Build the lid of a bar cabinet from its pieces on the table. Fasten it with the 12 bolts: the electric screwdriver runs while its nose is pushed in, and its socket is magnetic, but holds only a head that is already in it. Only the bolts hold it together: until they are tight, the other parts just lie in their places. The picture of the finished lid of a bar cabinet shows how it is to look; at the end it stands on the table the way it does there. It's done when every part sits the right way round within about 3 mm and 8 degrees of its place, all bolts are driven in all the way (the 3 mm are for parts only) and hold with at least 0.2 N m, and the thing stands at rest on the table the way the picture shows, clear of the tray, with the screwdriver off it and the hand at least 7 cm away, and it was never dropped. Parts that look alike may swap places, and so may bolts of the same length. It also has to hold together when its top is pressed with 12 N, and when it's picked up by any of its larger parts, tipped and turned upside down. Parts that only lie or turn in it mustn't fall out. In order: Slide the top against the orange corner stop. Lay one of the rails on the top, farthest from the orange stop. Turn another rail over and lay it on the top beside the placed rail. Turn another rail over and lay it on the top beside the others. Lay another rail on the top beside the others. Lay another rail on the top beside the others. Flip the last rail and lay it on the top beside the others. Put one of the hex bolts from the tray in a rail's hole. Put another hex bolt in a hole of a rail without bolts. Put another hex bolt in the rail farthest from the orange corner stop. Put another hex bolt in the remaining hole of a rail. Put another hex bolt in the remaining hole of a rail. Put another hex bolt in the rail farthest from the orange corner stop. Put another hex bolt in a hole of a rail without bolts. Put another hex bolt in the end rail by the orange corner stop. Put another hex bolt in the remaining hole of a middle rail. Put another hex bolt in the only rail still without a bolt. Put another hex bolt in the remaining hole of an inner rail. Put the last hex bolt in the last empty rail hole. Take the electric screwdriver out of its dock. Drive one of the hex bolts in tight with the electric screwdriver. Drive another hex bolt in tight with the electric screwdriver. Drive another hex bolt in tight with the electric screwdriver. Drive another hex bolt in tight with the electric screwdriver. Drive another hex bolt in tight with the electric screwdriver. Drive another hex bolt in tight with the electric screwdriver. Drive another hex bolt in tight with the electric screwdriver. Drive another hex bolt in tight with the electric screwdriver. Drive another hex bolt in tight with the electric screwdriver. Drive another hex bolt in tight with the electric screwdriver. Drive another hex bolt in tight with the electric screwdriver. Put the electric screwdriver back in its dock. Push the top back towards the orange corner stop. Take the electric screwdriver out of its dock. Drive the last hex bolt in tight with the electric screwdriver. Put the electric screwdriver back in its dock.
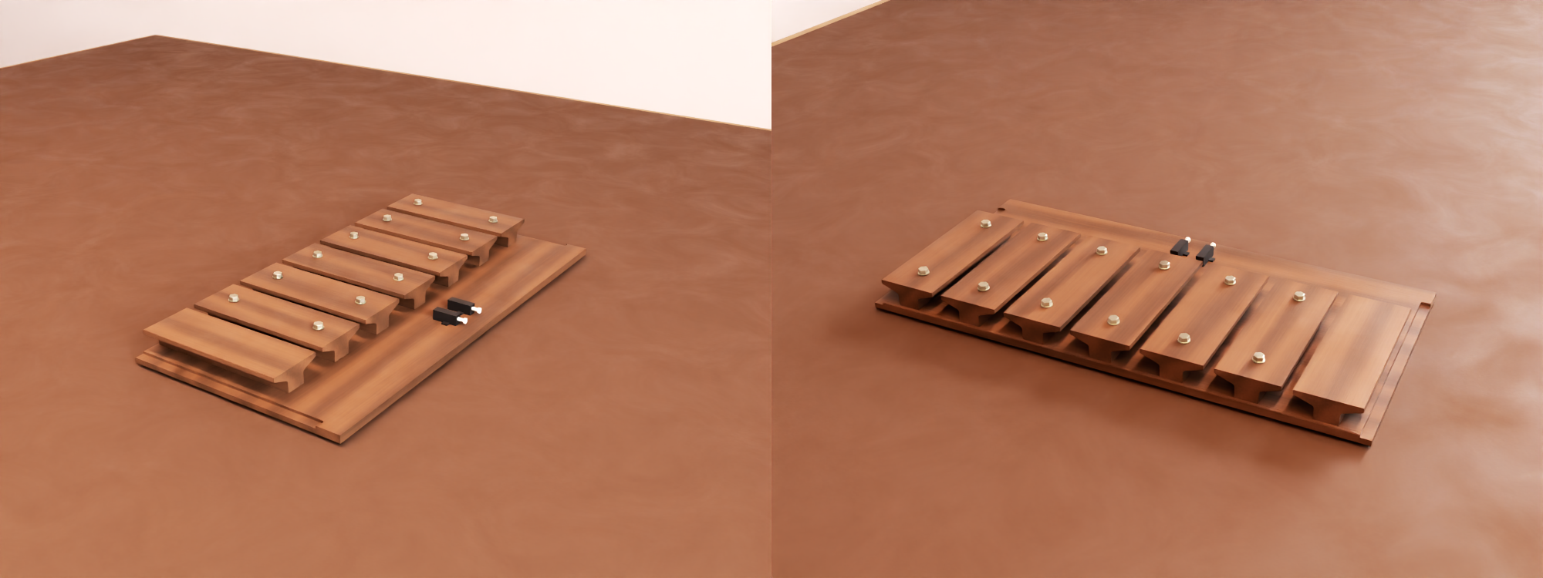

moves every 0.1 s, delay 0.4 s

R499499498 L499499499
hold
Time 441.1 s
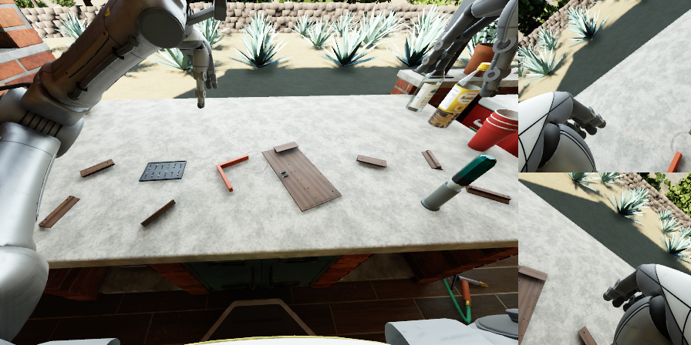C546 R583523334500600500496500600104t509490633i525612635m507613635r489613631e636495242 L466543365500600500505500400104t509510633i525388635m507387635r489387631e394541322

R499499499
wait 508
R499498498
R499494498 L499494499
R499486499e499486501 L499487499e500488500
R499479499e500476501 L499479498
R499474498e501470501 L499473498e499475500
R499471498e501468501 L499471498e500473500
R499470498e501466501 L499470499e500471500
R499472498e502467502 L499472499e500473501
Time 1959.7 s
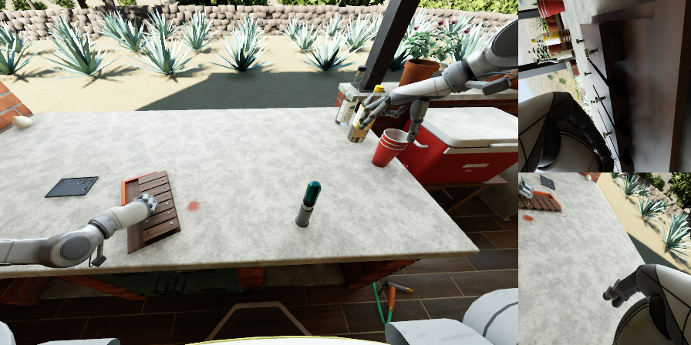C546 R587566356500600500421500562104t509490633i526612635m507612636r489543571e643509263 L397628339465545582408500461000t519455623i520444624m507453577r489456568e346537256

Lt499505500i499495500m500500502r500500502
Lt499506500i499493500m500500503r500500503
Lt499505499
Lm500500502
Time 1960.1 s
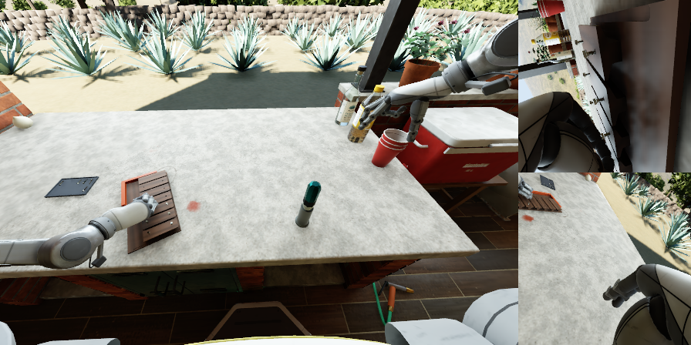C546 R587566356500600500421500562104t509490633i526612635m507612636r489543571e643509263 L397629338465545582408500461000t518456623i520443624m507453576r489456568e346537256

Lr500500501
hold
hold
hold
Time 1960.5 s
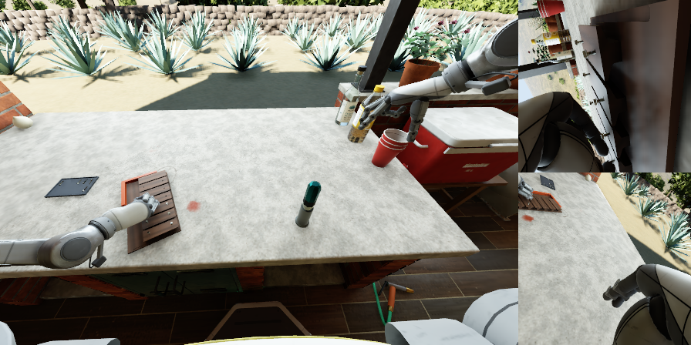C546 R587566356500600500421500562104t509490633i526612635m507612636r489543571e643509263 L397629338465545582408500461001t518462622i519436624m507453579r489456571e346537256

hold
hold
hold
hold
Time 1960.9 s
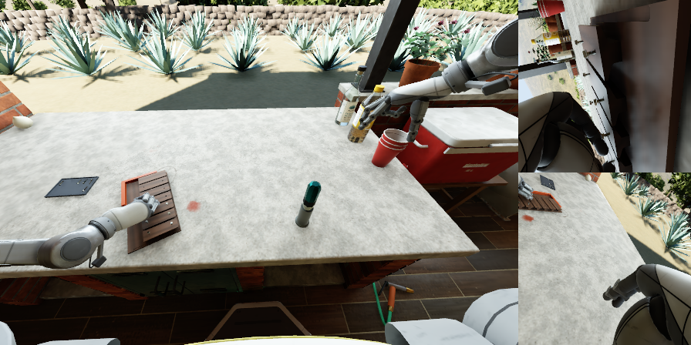C546 R587566356500600500421500562104t509490633i526612635m507612636r489543571e643509263 L397629338465545582408500461002t517463622i519436624m507453580r489456571e346537256

hold
hold
hold
hold
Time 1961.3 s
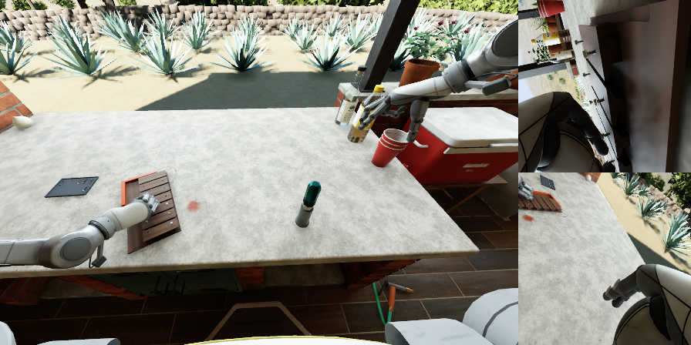C546 R587566356500600500421500562104t509490633i526612635m507612636r489543571e643509263 L397629338465545582408500461002t517463622i519436624m507453580r489456571e346537256

hold
hold
hold
hold
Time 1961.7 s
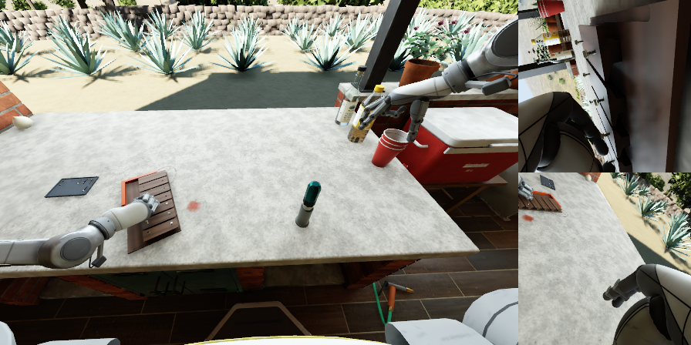C546 R587566356500600500421500562104t509490633i526612635m507612636r489543571e643509263 L397629338465545582408500461002t517463622i519436624m507453580r489456571e346537256

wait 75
L499496498
L498491496
L497486494500499499500
L495483494501496497500
L491484495501492495500
